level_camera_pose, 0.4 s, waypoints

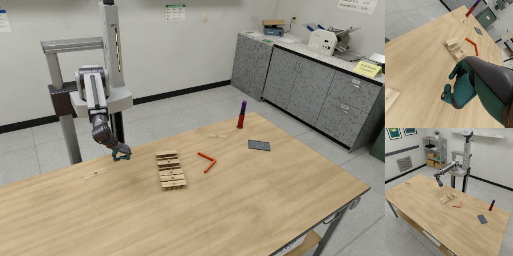R -320 941 1080, -10 99 -9, 84 13 52, 2, tips 17 33 104, 19 63 105, 6 36 87, -9 31 78, -18 33 71. Base. Camera 1815, 4 55 84, 100 -6 0
R420735520490599491584513552002t500500500i500500500m500500500r500500500l500500500 B500500500

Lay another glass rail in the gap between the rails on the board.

R385745519496600497579505561002t501499500m500499500
